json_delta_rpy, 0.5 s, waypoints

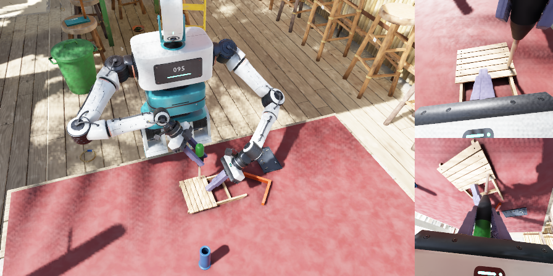R 414 16 168, 36 52 -77, -82 57 1, 35. L 477 29 40, 1 -72 -69, -100 0 -1, 0. Base. Camera 1231 -249 1186, -66 23 -72, 32 95 1

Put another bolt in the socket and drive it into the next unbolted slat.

{"right": {"position": {"x": 0.8, "y": 0.0, "z": -5.2}, "rotation": {"roll": -0.1, "pitch": -0.1, "yaw": 0.0}, "grip": 0.00}, "left": {"position": {"x": -2.9, "y": 2.4, "z": -10.8}, "rotation": {"roll": 1.1, "pitch": 0.7, "yaw": -0.2}}, "base": {"forward": -0.2, "left": 0.0, "turn_left": 0.0}}
